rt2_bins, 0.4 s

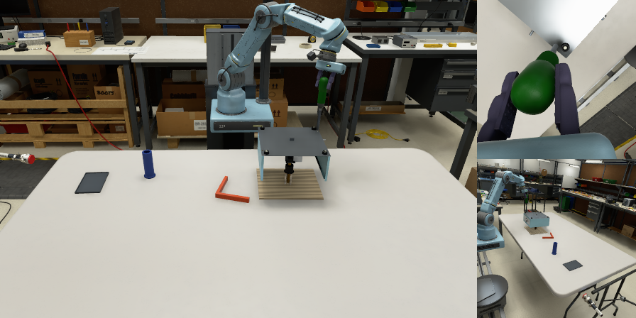R 549 324 386, 29 -25 -92, -65 -76 0, 34. Base. Camera 1881 -39 811, -87 4 -49, 4 100 1

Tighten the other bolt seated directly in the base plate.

0 128 129 135 128 128 128 253 128 128 128
